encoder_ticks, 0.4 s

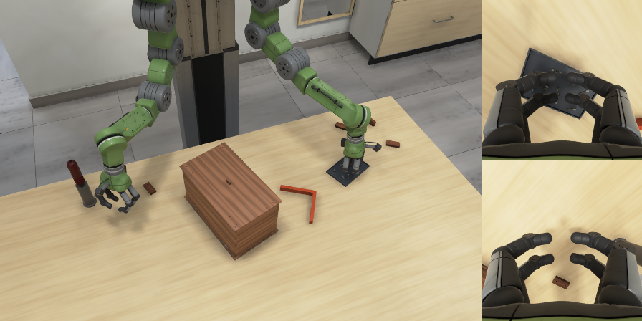R joints 35 -13 56 68 139 118 -126, 460 -468 870, 20 -15 -97, -64 -77 -1, 25, tips 18 -20 131, 18 20 130, -18 20 131, -18 -20 130. L joints 21 -10 70 28 24 -95 144, 520 388 788, 12 12 -99, 72 -70 0, 9, tips 18 13 130, 18 -13 130, -18 -13 131, -18 13 131. Torso joints 713. Base. Camera 1302 -356 1988, -61 22 -76, 34 94 0
2447,1894,2691,2824,3629,3395,618,25,18,-20,131,18,20,130,-18,20,131,-18,-20,130,2289,1934,2847,2368,2326,967,3685,9,18,13,130,18,-13,130,-18,-13,131,-18,13,131,713,0,0,2048

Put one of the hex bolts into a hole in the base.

2447,1894,2690,2824,3630,3395,618,24,18,-20,131,18,20,131,-18,20,131,-18,-20,131,2289,1933,2846,2366,2319,971,3707,9,18,13,130,18,-13,130,-18,-13,131,-18,13,131,713,0,0,2048
